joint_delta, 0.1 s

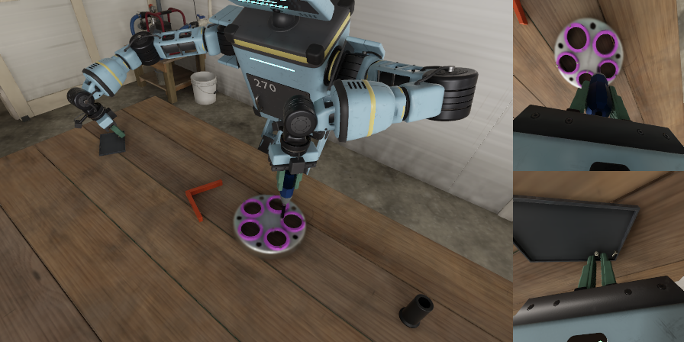R joints 104 59 -102 56 -77 93 11, 445 -549 18, -42 13 -90, -29 -96 0, 10. L joints 143 51 -116 114 -77 78 -77, 463 249 194, 0 -1 -100, -71 71 0, 33. Torso joints 400. Base. Camera 962 460 713, -63 -39 -67, -56 83 4

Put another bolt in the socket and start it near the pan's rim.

R498497500495500499497500 L498499500499500500500467 B500500500
